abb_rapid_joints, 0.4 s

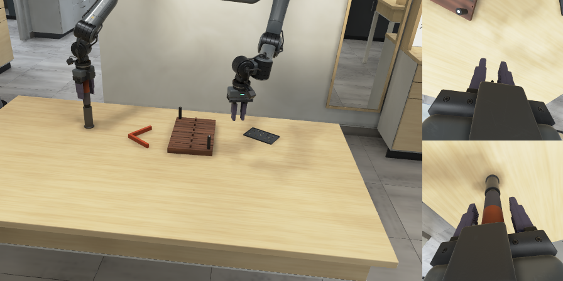R joints 71 40 -120 41 -49 19 16, 530 -512 168, 0 0 -100, 100 -6 0, 62. L joints 24 -3 9 70 -58 -97 -97, 534 205 208, -1 -1 -100, -53 85 0, 26. Torso joints 637. Base. Camera 1959 563 893, -83 -27 -48, -34 94 6
T_ROB_R: MoveAbsJ [70.9,40.1,-120.2,40.9,-49.0,19.5,15.9], vmax, fine, tool0;
T_ROB_R: g_MoveTo 61.9;
T_ROB_L: MoveAbsJ [23.7,-2.8,8.8,70.1,-58.3,-96.9,-96.9], vmax, fine, tool0;
T_ROB_L: g_MoveTo 25.7;
Set_torso [637.3];
Set_base [0.0,0.0,0.0];

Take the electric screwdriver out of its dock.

T_ROB_R: g_MoveTo 21.9;
